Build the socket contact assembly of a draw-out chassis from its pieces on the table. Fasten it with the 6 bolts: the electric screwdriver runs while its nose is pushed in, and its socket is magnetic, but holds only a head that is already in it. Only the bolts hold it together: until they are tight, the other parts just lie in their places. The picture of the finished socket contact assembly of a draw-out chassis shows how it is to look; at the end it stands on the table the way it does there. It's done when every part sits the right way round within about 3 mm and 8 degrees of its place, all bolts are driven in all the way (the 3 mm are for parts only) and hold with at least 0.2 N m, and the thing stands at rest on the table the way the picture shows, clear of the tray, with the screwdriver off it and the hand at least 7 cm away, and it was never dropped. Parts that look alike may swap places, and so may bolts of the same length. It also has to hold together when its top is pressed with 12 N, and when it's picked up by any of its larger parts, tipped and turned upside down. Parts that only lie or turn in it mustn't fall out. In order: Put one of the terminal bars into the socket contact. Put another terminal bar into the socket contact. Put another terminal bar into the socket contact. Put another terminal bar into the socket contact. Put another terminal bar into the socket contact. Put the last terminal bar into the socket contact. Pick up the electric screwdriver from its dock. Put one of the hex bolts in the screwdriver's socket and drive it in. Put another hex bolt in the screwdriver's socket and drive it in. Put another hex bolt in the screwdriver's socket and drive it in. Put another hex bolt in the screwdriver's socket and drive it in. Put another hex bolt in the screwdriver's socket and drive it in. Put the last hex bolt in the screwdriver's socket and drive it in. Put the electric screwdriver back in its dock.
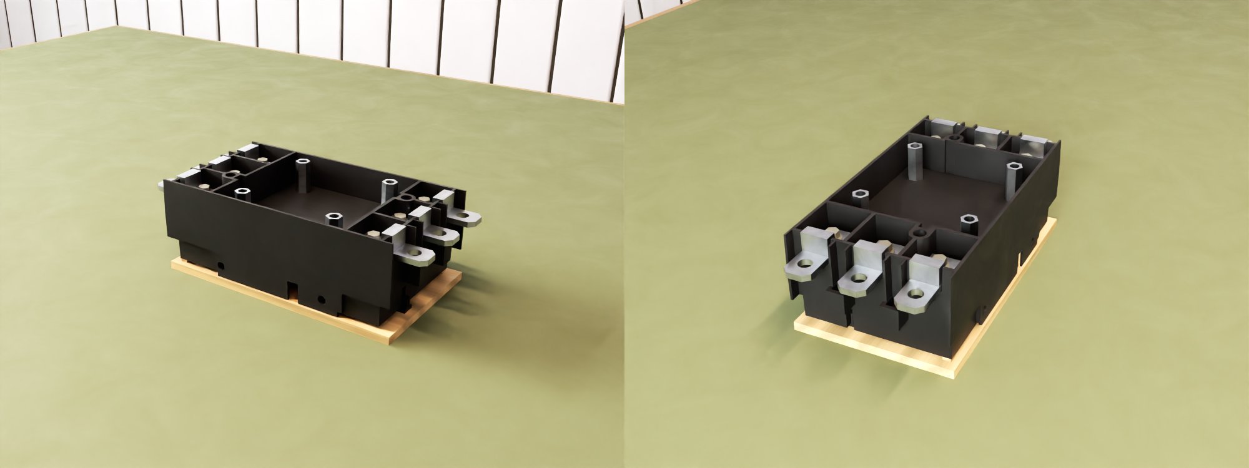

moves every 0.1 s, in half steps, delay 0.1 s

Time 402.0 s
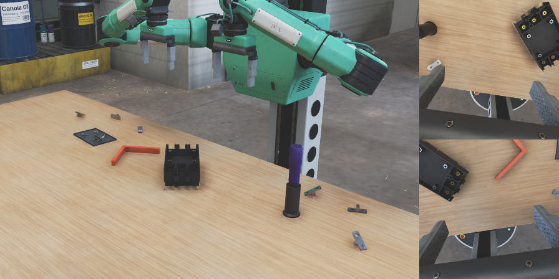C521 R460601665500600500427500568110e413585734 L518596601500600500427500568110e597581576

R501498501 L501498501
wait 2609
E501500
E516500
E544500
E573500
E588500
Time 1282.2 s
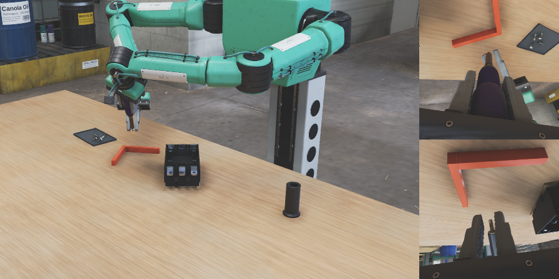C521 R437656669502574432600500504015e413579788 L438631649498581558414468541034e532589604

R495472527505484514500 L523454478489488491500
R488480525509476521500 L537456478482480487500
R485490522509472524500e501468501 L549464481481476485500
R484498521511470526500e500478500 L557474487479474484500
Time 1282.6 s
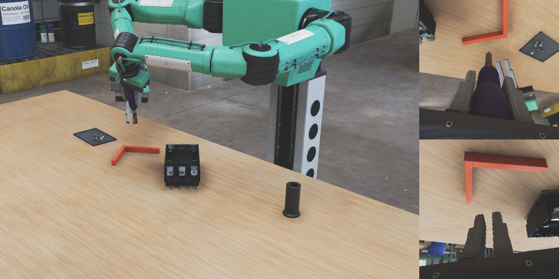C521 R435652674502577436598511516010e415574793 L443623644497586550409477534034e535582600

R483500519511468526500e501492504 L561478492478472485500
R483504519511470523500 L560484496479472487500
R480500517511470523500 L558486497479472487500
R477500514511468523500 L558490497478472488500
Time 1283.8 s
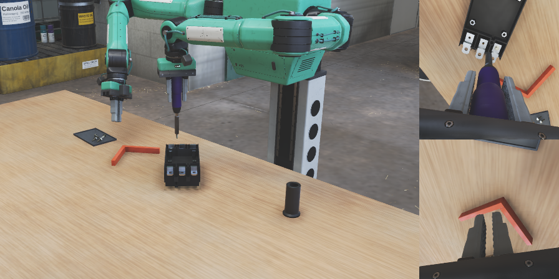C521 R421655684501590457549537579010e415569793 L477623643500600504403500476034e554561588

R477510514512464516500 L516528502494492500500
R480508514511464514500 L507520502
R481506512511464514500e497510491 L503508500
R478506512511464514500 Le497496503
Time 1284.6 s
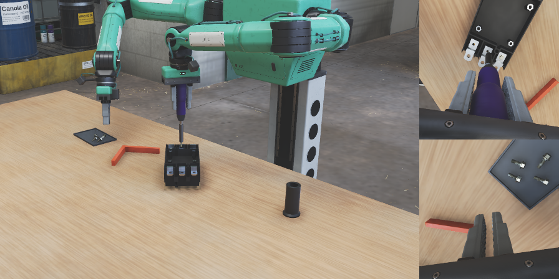C521 R411659689501596472495528596010e414569790 L480629643500600500404500471034e553561588

R480508511512462510500
R480510511511462509500
R478510512511464509500
R479510509511462509500
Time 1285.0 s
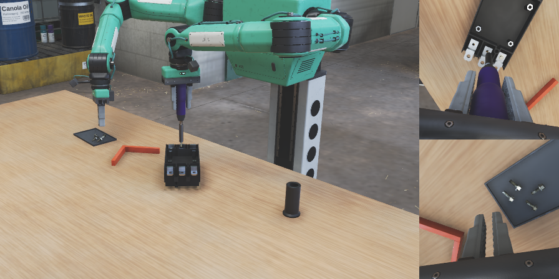C521 R406662691501598481467519593010e413569787 L480629643500600500404500471034e553561588

R480512508511462506500e494494473
R481514509511462506500
R481514509511462506500
R484516510513462505500
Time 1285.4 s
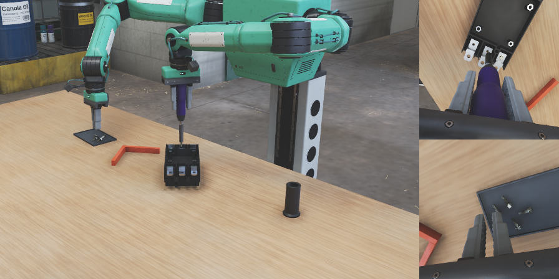C521 R401665693501599489442510581010e412569783 L480629643500600500404500471034e553562588

R484518510511462503500
R488518508511464503500
R490518507510468502500
R494520506507478502500
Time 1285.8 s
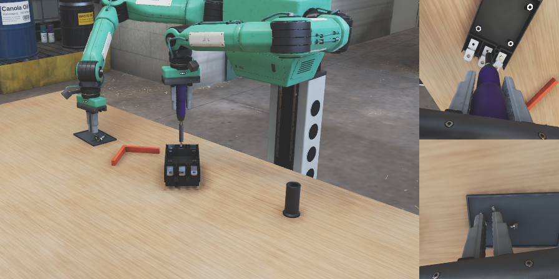C521 R398669695501600497422502563010e411570778 L480629643500600500404500471034e553561588

R497524503504488502500
R500520503501494501500
hold
hold
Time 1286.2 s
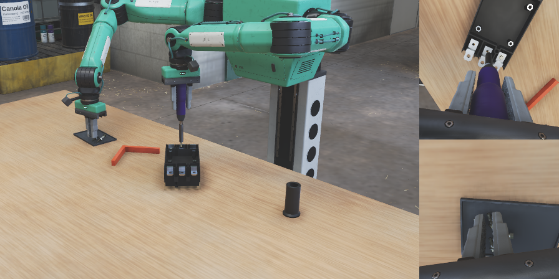C521 R397674696500600500417500556010e410571775 L480629643500600500404500471034e553561588

hold
hold
hold
hold
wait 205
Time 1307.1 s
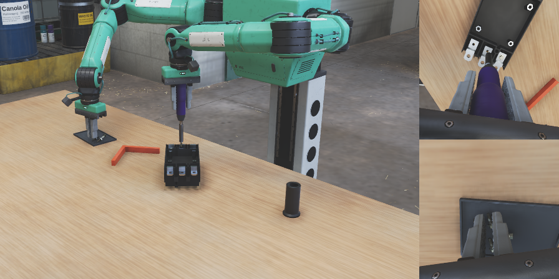C521 R397674696500600500417500556010e410572775 L480629643500600500404500471034e553561588

hold
hold
hold
hold
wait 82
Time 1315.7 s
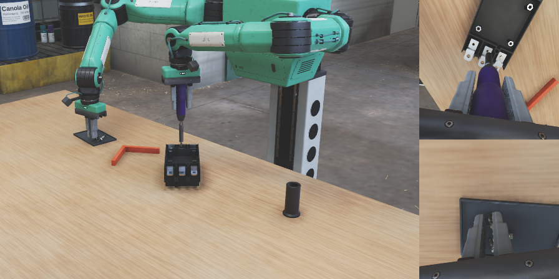C521 R397674696500600500417500556010e410572775 L480629643500600500404500471034e553561588

hold
hold
hold
hold
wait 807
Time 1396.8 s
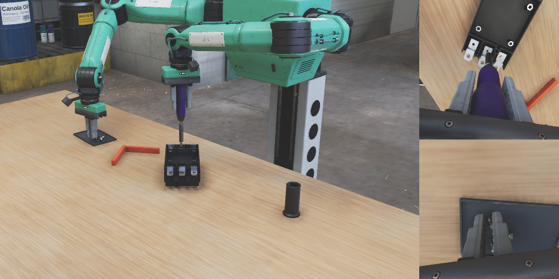C521 R397674696500600500417500556010e410572775 L480629643500600500404500471034e553561588

hold
hold
hold
hold
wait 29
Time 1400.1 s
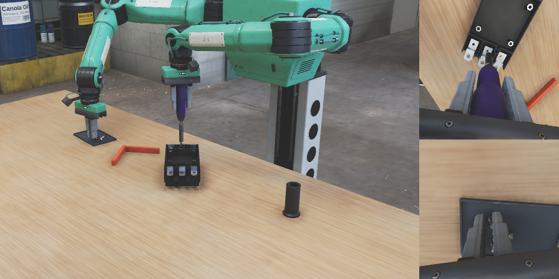C521 R397674696500600500417500556010e410572775 L480629643500600500404500471034e553561588

hold
hold
hold
hold
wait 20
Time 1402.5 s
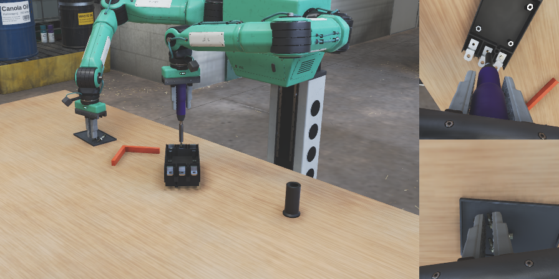C521 R397674696500600500417500556010e410572775 L480629643500600500404500471034e553561588

hold
hold
hold
hold
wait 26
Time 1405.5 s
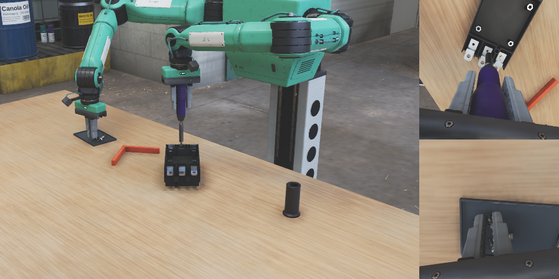C521 R397674696500600500417500556010e410572775 L480629643500600500404500471034e553561588

hold
hold
hold
hold
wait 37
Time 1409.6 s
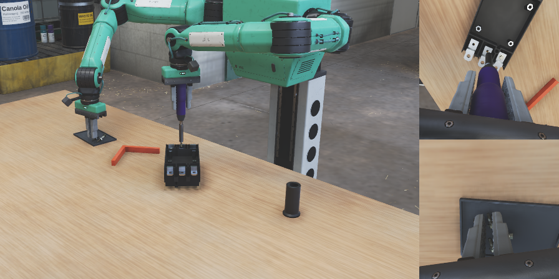C521 R397674696500600500417500556010e410572775 L480629643500600500404500471034e553561588

hold
hold
hold
hold
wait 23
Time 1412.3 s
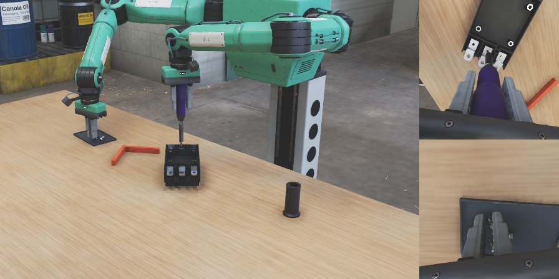C521 R397674696500600500417500556010e410572775 L480629643500600500404500471034e553561588

hold
hold
hold
hold
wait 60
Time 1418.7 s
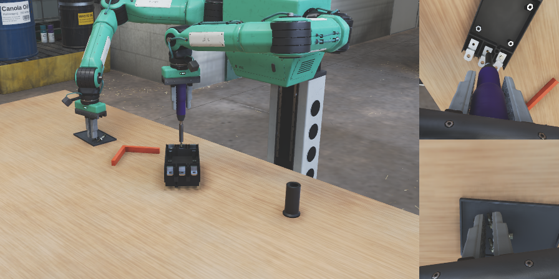C521 R397674696500600500417500556010e410572775 L480629643500600500404500471034e553561588

hold
hold
hold
hold
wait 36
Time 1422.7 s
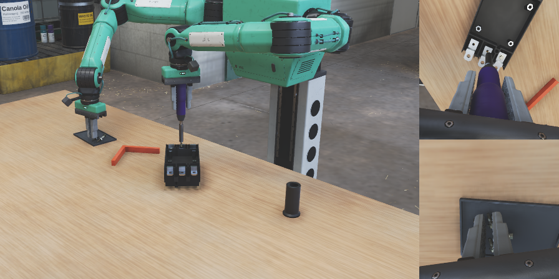C521 R397674696500600500417500556010e410572775 L480629643500600500404500471034e553561588

hold
hold
hold
hold
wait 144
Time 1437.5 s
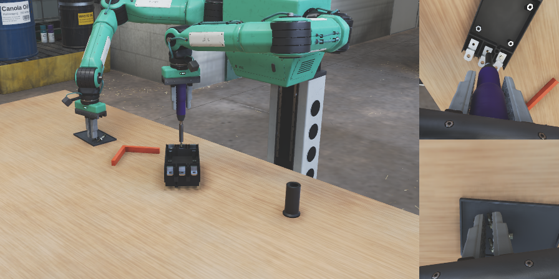C521 R397674696500600500417500556010e410572775 L480629643500600500404500471034e553561588

hold
hold
hold
hold
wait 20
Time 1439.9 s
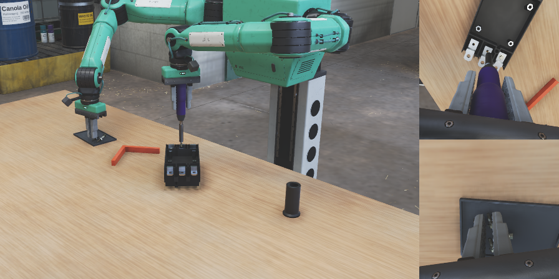C521 R397674696500600500417500556010e410572775 L480629643500600500404500471034e553561588

hold
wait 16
R503498500
R503502500 L504500502
R501506499 L506504500
